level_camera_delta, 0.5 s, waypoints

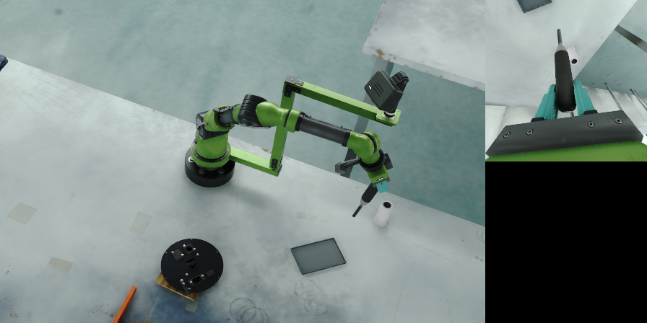R 509 1342 1130, 42 89 18, -24 -8 97, 32. Camera 2383, 6 75 66, 100 -9 0

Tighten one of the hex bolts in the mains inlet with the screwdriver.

R358508411497564519468
